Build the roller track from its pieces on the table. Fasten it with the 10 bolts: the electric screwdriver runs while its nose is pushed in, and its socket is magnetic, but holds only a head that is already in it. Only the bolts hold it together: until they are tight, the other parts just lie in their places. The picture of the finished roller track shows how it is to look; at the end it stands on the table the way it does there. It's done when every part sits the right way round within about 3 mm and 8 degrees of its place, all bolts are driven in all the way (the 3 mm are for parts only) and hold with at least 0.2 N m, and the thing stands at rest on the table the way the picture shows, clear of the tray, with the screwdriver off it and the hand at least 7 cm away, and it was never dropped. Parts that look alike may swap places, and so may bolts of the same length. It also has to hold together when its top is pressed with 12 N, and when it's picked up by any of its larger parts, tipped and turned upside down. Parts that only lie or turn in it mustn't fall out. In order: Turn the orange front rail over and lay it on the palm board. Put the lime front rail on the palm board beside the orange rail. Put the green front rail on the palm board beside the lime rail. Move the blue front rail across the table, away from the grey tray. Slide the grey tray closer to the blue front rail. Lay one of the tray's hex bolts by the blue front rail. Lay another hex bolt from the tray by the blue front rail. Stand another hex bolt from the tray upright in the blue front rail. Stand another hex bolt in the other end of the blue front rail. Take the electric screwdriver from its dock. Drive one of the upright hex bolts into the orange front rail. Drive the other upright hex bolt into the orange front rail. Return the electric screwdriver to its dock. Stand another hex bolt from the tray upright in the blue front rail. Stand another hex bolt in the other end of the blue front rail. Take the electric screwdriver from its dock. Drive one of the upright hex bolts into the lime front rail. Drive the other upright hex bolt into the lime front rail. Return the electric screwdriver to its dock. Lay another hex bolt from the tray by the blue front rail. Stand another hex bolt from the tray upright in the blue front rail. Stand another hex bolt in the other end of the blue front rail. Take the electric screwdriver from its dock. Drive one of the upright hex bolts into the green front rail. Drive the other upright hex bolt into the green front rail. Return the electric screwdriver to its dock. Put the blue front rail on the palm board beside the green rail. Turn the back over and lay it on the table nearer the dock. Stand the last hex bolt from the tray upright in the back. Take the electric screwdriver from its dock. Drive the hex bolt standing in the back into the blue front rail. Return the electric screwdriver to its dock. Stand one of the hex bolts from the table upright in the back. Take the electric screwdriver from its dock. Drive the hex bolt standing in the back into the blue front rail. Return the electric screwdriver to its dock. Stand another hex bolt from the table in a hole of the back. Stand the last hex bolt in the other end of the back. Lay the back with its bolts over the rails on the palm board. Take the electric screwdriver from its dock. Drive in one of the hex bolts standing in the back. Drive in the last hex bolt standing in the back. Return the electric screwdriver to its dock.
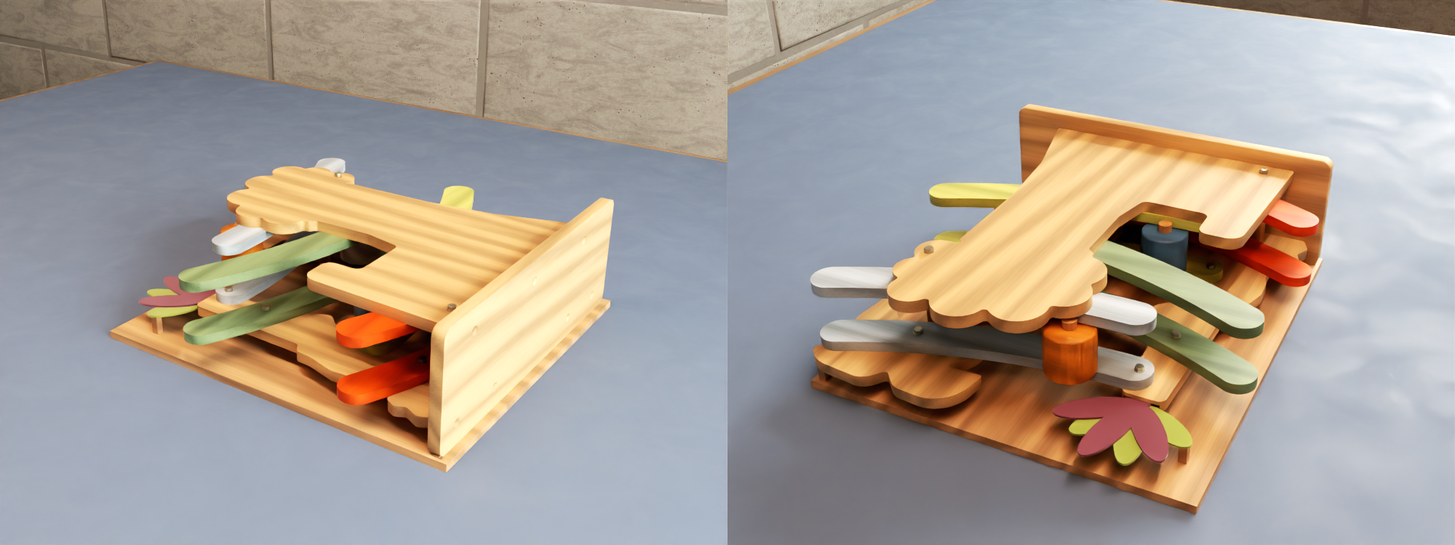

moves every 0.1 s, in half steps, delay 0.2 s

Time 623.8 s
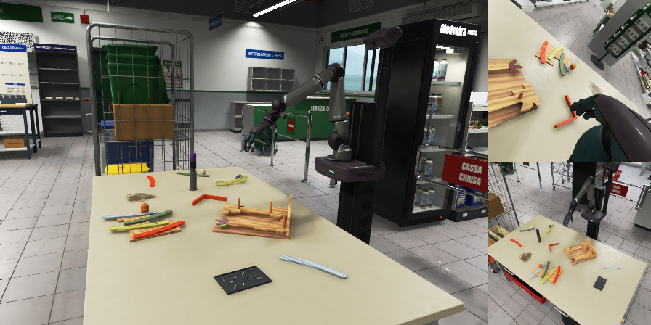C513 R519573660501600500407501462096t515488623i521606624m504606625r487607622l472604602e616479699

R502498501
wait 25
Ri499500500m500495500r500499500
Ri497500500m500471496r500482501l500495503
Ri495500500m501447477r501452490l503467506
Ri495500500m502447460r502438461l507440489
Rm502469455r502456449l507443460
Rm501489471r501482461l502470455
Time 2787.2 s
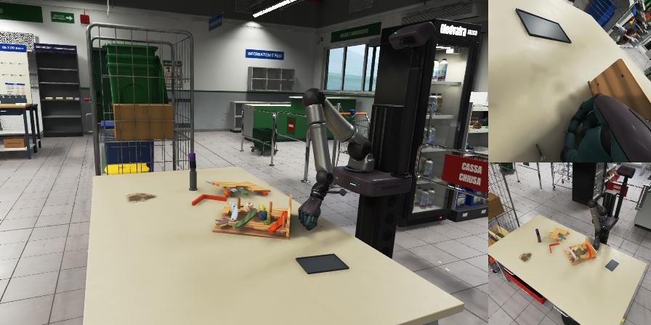C513 R574644582498600498435498424000t518540604i519554605m507544566r490541559l479539554e577511633

Rm500501498r500501498
R501498503t500501501i500499501m500501500l500501499
R501494503i500498500m500500501r500501501l500501501
R501490503m500500503
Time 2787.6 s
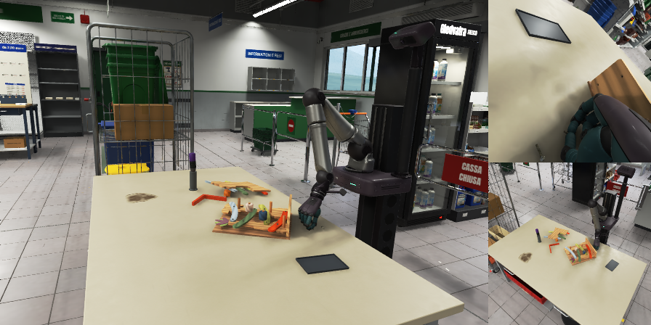C513 R574644582498600498435497424000t518541604i519554606m507545563r490542557l479541552e577511633

R502484501t500502500i500497499r500500502l500500502
R502478501
R502478501t500502499
R501478503i501497498m500500501
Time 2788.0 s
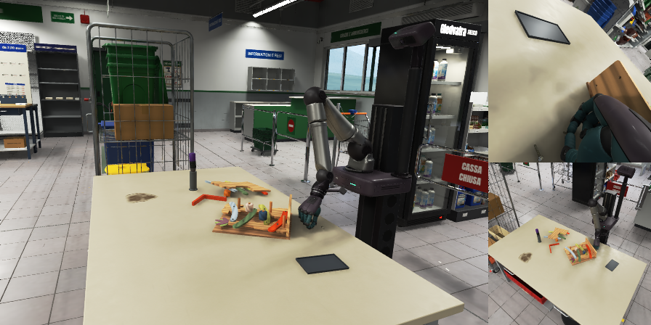C513 R574642582499600498435498424000t518541605i519554607m507544566r490542559l478541553e579508634

R502484501
R502488501i501496498
Rt500503499
Rt501504498i501495497m500500499r500500499l500500499
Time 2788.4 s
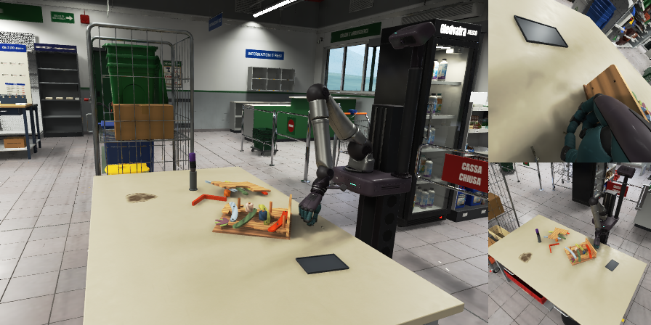C513 R574639582498600498435498424000t518541605i519554607m507544567r490542559l478541554e582506635

Rt501505498m500500498
Ri501494497m500500497r499501498l500500498
Rl500501498
Rr500501498
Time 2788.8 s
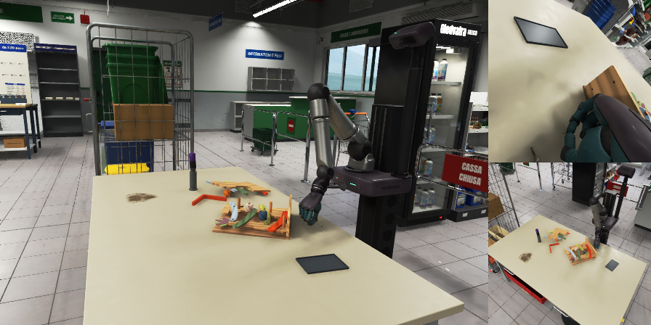C513 R574639582498600498435498424000t518541606i520554607m507544565r490542558l478541553e582505635

Rm500501499
hold
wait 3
Ri500495496
R501496506499502502500t500504498
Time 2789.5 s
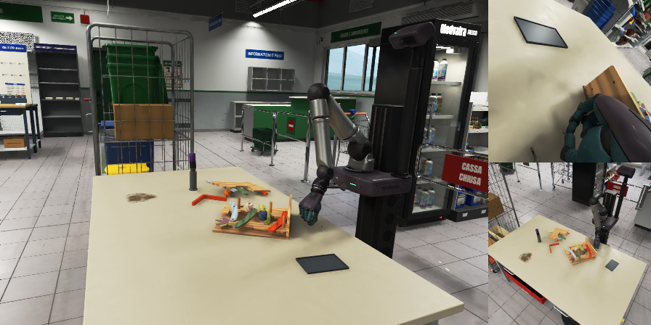C513 R574639582498600498435498424000t518541606i520553608m507545563r490543556l478542551e582505635

R499490509498504503500i500496497
R498478518496506507500t501503498
R496466528496506509500t501503499
R494454539494504513500i501497497
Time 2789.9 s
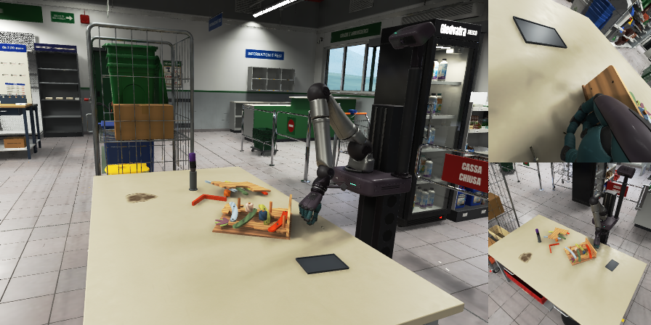C513 R574638582497600498434496425000t518541606i519553607m507545563r490543556l478542551e583504635

R491448547495500516500t500502499m500499501r500500501l501499501
R485448555495496516500
R482452560496492517500
R479458565496490517500
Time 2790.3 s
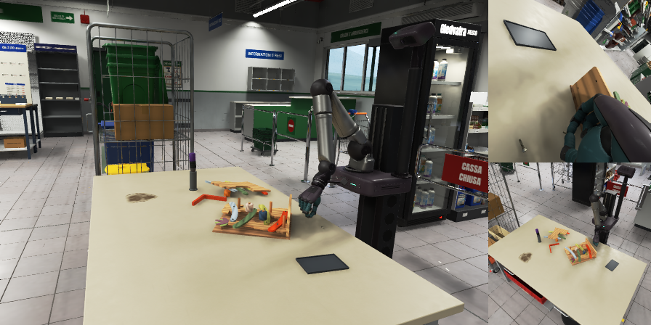C513 R572630588489599495433489427000t518541606i519554607m507545564r490543557l478541551e589498643

R477462564496490517500
R474466565496490517500m500500501
R475468563499490516500l500500501
R476472566500490514500r500499501
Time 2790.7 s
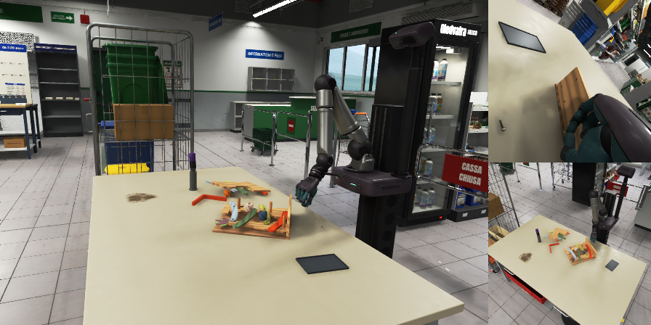C513 R568623599480598492439481423000t518541606i519554607m507544564r490543557l479541552e595494655

R479474568500492514500
R478476569500492514500
R478476569500492514500
R478478569500492514500
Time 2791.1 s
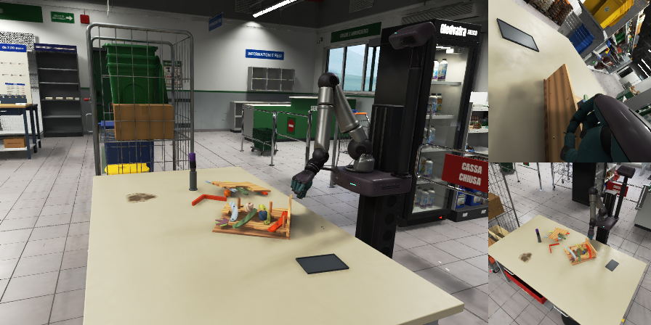C513 R563618610472595490445476420000t518541606i519554607m507544565r490542558l478541553e602491665

R479482568501492513500
R483484570501490513500
R482486572504490512500
R480486573504490512500
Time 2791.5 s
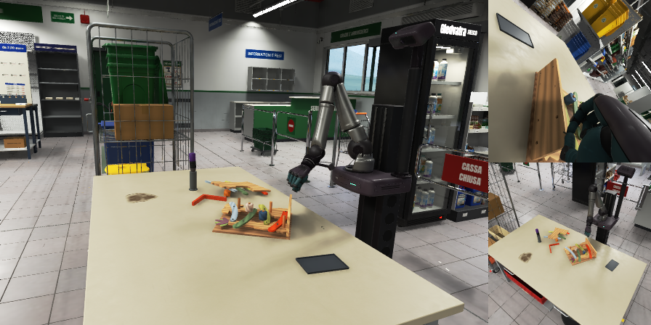C513 R559615622464593489451471418000t518541605i519554607m507544565r490542558l478541553e607490672

R478490574504490512500
R477492576504490512500
R476494573504490512500
R476494573504490512500
